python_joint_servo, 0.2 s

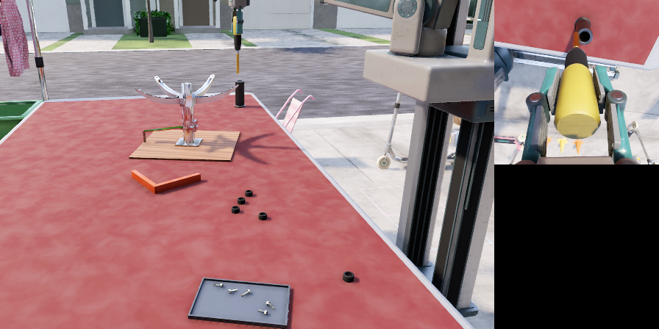R joints 58 99 155 155 1 -99 111, 457 -643 320, 2 0 -100, 20 -98 0, 34. Torso joints 694. Base. Camera 783 1169 456, -19 -91 -36, -98 20 0
arm.servo_j([1.011, 1.733, 0.155, 0.155, 0.012, -1.727, 1.936])
arm.gripper.move(0.034)
torso.move(0.694)
base.move(0.000, 0.000, 0.000)

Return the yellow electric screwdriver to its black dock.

arm.servo_j([1.035, 1.714, 0.158, 0.158, 0.005, -1.703, 1.916])
arm.gripper.move(0.020)
